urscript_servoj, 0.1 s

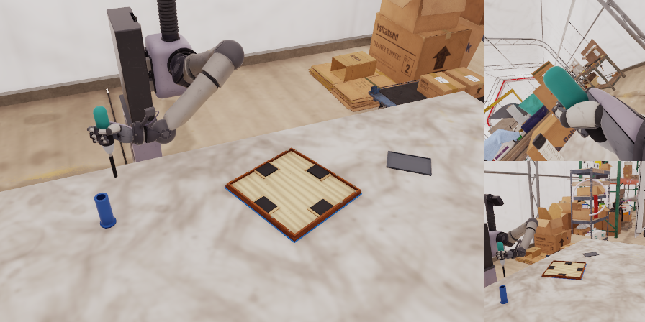R joints 150 49 -117 113 86 45 71, -285 -516 297, -78 -61 13, -60 80 9, 0, tips 31 50 88, 16 28 64, 5 26 63, -7 23 59. Torso joints 644. Base. Camera -233 -1495 914, 28 74 -61, 94 -35 0
servoj([2.6167, 0.8626, -2.0380, 1.9657, 1.4947, 0.7935, 1.2442])
rq_move(255)
set_thumb([0.031, 0.050, 0.088])
set_index([0.016, 0.028, 0.064])
set_middle([0.005, 0.026, 0.063])
set_ring([-0.007, 0.023, 0.059])
set_torso([0.644])
set_base([0.000, 0.000, 0.0000])

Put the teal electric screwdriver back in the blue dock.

servoj([2.6180, 1.0193, -2.1383, 1.7718, 1.5987, 0.6700, 1.1568])
set_thumb([0.029, 0.060, 0.082])
set_index([0.016, 0.036, 0.042])
set_middle([0.005, 0.039, 0.047])
set_ring([-0.009, 0.035, 0.043])
set_torso([0.643])
